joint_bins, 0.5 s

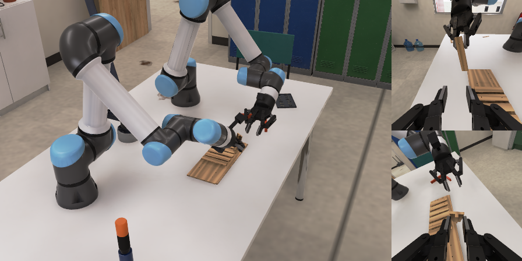R joints 1 12 120 135 36 -65, 539 -86 180, 2 81 -58, 92 -24 -30, 22. L joints -1 20 121 139 26 88, 553 75 146, -1 -90 -44, -100 0 1, 36. Camera 1014 -1300 1013, -40 76 -52, 89 45 -2

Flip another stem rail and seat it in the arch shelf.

144 151 116 170 100 91 50 129 129 128 132 128 131 107
